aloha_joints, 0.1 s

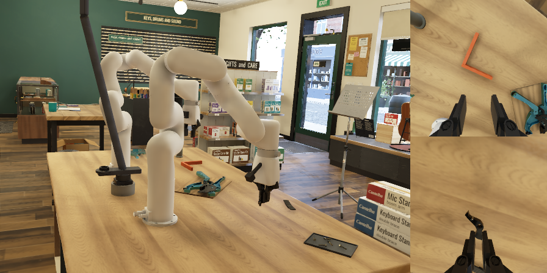R joints -39 -3 26 145 0 37 148, 435 -421 851, 0 -2 -100, -32 95 -2, 11. L joints 29 -19 -27 139 -10 59 -142, 432 330 961, 0 0 -100, 50 -87 0, 41. Camera -349 -1552 1293, 42 89 -17, 91 -41 6
[0.507, -0.333, -0.476, 2.420, -0.175, 1.030, -2.477, 0.46, -0.680, -0.046, 0.453, 2.532, 0.000, 0.648, 2.586, 0.12]

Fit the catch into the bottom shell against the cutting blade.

[0.507, -0.333, -0.476, 2.420, -0.175, 1.030, -2.477, 0.46, -0.612, -0.093, 0.511, 2.543, 0.044, 0.687, 2.689, 0.00]
